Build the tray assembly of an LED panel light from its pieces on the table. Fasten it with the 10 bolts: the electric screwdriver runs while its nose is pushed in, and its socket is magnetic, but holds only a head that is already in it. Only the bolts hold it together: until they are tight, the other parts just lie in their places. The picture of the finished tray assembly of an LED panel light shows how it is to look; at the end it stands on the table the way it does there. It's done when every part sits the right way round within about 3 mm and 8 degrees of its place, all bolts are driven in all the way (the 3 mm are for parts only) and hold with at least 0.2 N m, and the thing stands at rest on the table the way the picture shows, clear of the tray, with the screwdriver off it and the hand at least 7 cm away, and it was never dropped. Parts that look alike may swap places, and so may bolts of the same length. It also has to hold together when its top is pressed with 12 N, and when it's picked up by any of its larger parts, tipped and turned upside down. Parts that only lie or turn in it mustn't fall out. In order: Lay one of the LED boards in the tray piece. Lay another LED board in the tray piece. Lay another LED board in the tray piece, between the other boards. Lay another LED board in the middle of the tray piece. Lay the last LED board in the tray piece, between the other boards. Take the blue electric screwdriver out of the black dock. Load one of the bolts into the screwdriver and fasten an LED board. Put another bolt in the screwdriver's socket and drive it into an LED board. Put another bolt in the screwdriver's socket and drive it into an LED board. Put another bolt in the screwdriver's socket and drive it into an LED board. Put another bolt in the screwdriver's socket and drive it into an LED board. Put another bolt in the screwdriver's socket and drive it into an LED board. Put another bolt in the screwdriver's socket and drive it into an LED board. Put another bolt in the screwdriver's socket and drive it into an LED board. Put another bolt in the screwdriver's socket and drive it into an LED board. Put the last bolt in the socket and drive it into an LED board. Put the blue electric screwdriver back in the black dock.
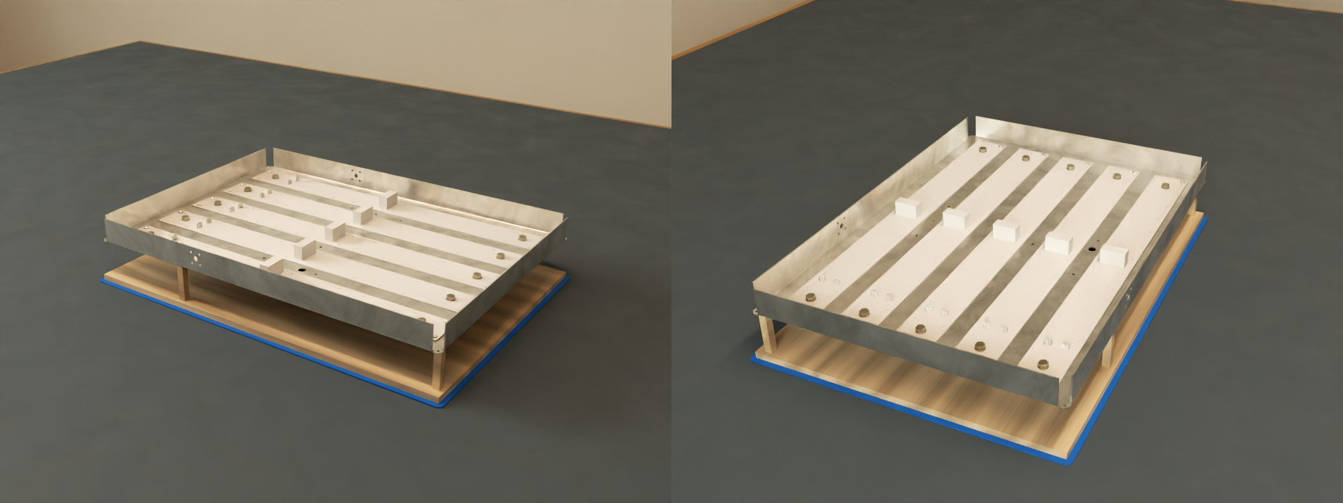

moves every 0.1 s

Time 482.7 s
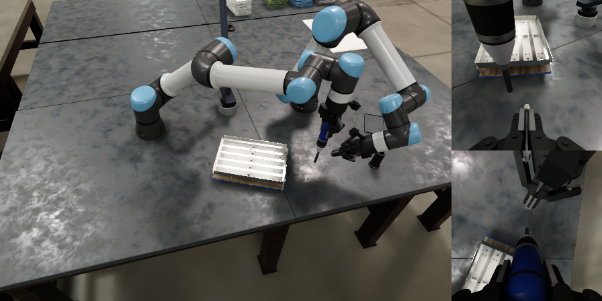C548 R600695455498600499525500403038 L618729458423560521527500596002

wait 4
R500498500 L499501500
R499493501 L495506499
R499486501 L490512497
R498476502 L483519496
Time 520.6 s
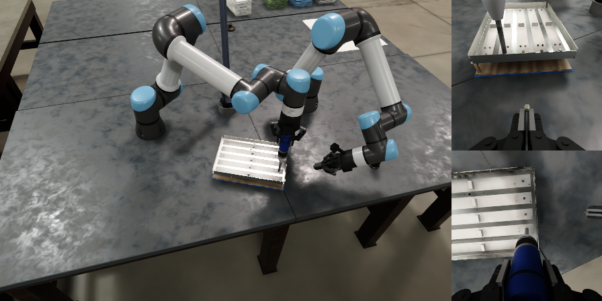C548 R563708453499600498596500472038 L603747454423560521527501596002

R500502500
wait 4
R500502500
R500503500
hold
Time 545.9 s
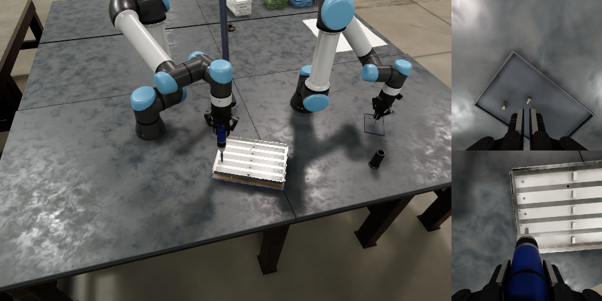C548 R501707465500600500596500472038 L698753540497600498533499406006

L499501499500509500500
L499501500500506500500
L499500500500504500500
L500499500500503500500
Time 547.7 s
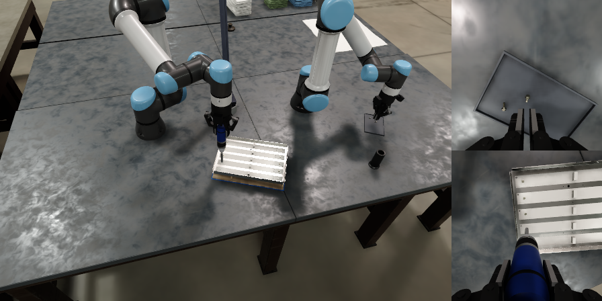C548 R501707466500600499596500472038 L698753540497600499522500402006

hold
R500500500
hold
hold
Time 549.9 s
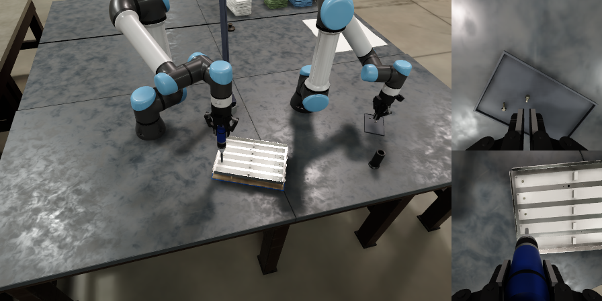C548 R501708465500600500596500472038 L698753540497600499522500402006

R500502500
hold
L500504500
L499510499
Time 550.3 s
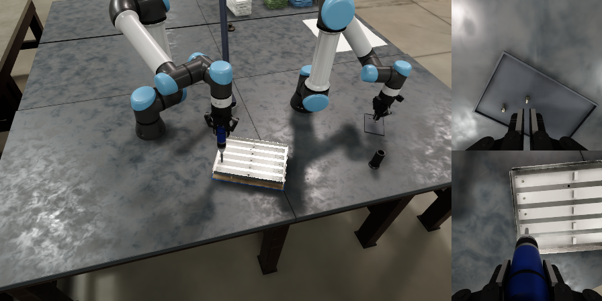C548 R501708465500600500596500472038 L698754540497600499522500402006

R500502500 L499513499
L499513500
L500509500
R500502500 L501506500
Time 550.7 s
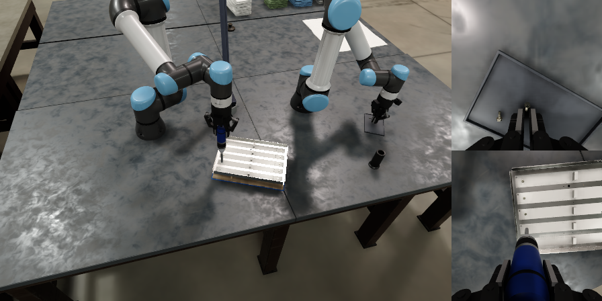C548 R501708465500600500596500472038 L698759539497600499522500402006

L501503500
hold
hold
R500502500
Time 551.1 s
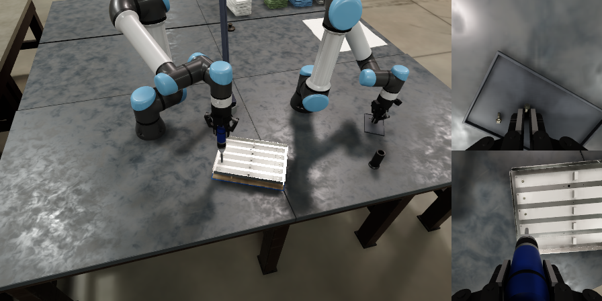C548 R501708465500600500596500472038 L698759539497600499522500402006

hold
hold
R500502500
L501501500500500500495
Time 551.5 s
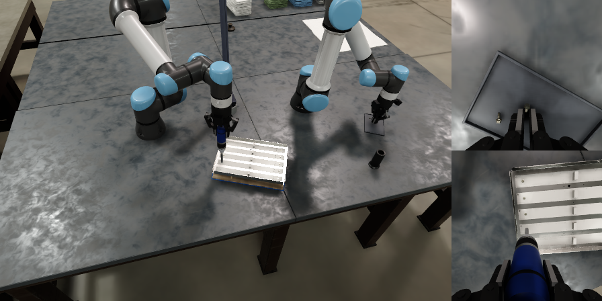C548 R501708465500600500596500472038 L698759539497600499522500402006

hold
R500502500
hold
L500499500
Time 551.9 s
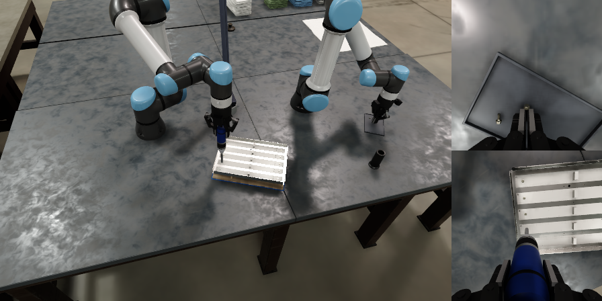C548 R501709465500600500596500472038 L698759539497600499522500402002

R500502500 L500492500
L500485500
L500482500
R500502500 L499486500500500501500
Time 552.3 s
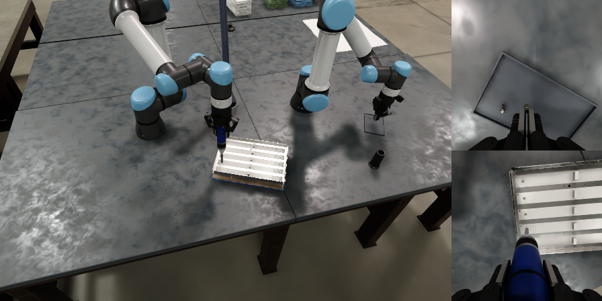C548 R501709465500600500596500472038 L698754539498600499522499402002

L500492500
R500502500
hold
hold
R500503500
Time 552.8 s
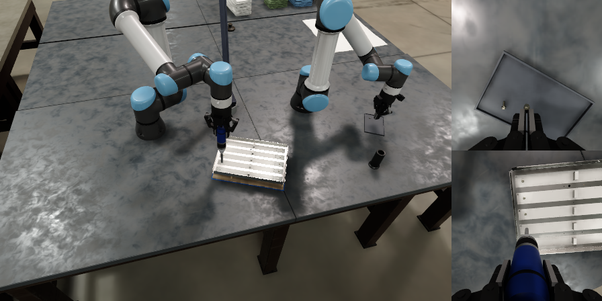C548 R501709465500600500596500472038 L698752539497600499522500402002

hold
hold
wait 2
R500500501
R500497501
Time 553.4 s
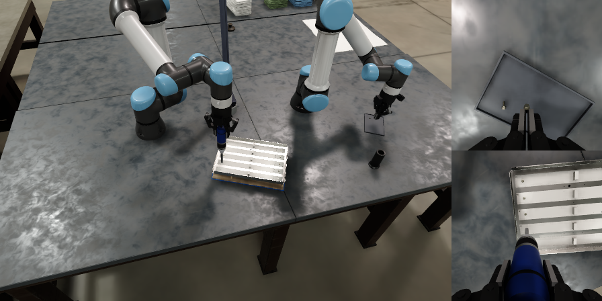C548 R501709465500600500596500472038 L698752539497600499522500402002

R500497501
R500499500
hold
hold
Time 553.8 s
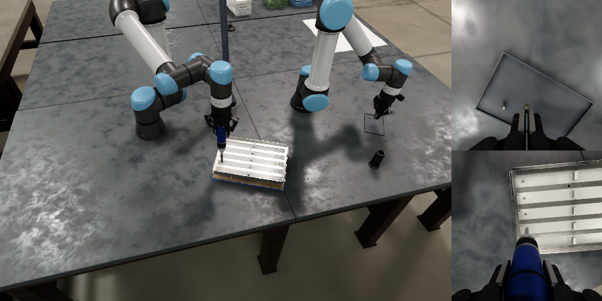C548 R501708466500600499596500472038 L698752539497600499522500402002

hold
hold
R500501500
R500502500
R500503501
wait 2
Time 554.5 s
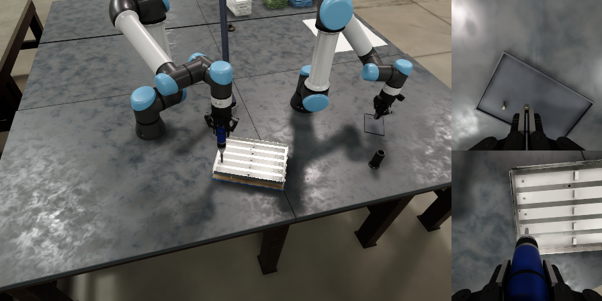C548 R501709466500600499596500472038 L698752539497600499522500402002

R500502500
hold
hold
R500502500500500500500
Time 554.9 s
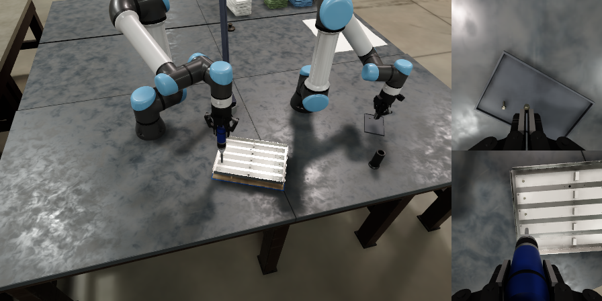C548 R501709466499600499596500473038 L698752539497600499522500402002

hold
R500503500
hold
hold
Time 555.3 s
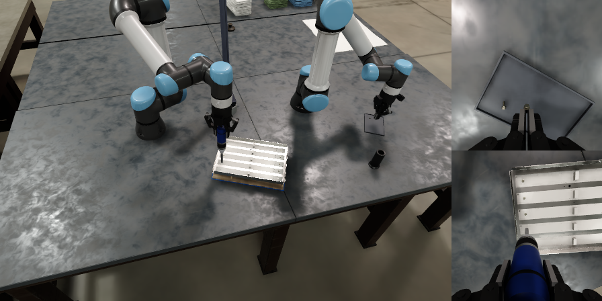C548 R501709466499600500596500472038 L698752539497600499522500402002

hold
hold
hold
hold
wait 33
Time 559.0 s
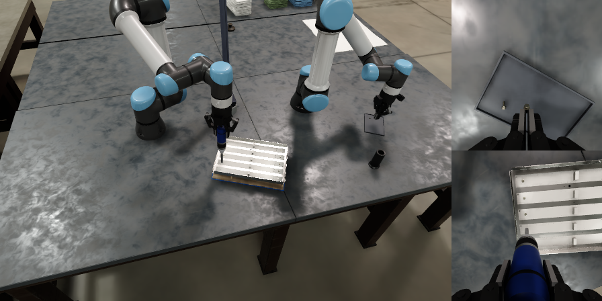C548 R501709466499600500596500472038 L698752539497600499522500402002

hold
hold
hold
hold
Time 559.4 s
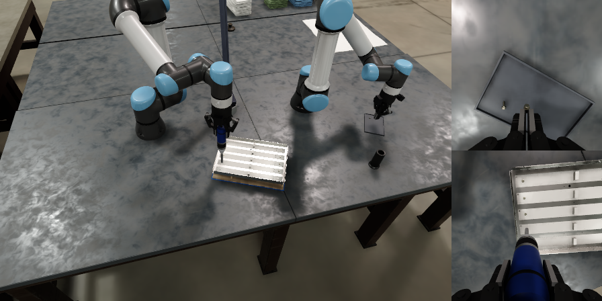C548 R501709466499600500596500472038 L698752539497600499522500402002

hold
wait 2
L500498500
R500497501 L499492500
R500490501 L499484500
